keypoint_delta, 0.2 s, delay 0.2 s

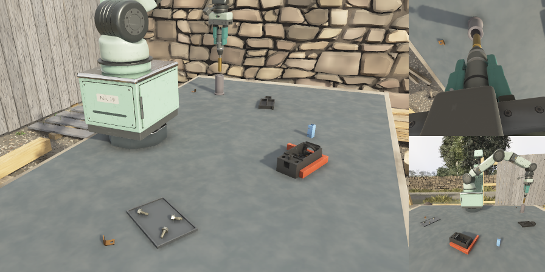R 68 235 1594, 0 100 -1, 84 0 -54, 30. Camera 476, 0 40 92, 100 1 0

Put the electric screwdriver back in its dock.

R501508501507499494490500505
